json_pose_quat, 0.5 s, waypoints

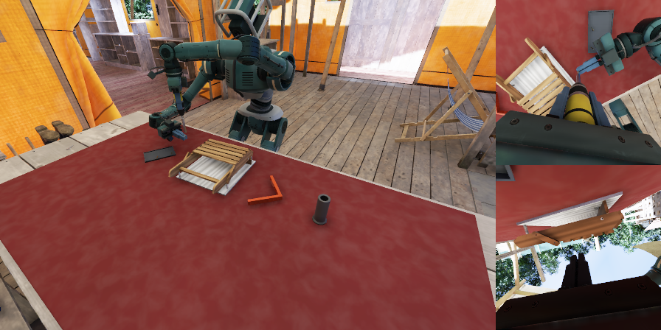R 491 -64 108, 1 99 -16, -100 1 0, 2. L 485 -50 267, 0 -1 -100, -71 -71 0, 34. Base. Camera 1087 734 598, -67 -48 -57, -57 82 -2
{"right": {"position": [0.491, -0.064, 0.108], "rotation": [0.460, -0.536, 0.543, 0.453], "gripper": 0.002}, "left": {"position": [0.485, -0.050, 0.267], "rotation": [0.002, 0.924, -0.383, 0.003], "gripper": 0.034}, "base": [0.000, 0.000, 0.000]}

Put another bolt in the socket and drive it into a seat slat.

{"right": {"position": [0.490, -0.067, 0.108], "rotation": [0.460, -0.537, 0.543, 0.453], "gripper": 0.003}, "left": {"position": [0.485, -0.051, 0.264], "rotation": [0.002, 0.920, -0.393, 0.003], "gripper": 0.000}}
